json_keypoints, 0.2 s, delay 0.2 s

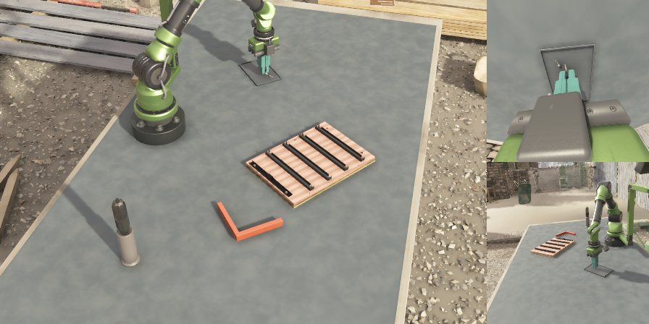R 236 375 28, -1 0 -100, -68 -73 1, 5. Camera 716 -1380 1203, -23 71 -66, 96 29 -2
{"arm": {"points": [236.9, 375.2, 148.4, 244.9, 384.2, 28.3, 227.6, 365.7, 28.4]}}

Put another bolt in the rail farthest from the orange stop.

{"arm": {"points": [274.9, 328.5, 200.6, 273.8, 350.5, 82.0, 253.5, 336.3, 82.1]}}
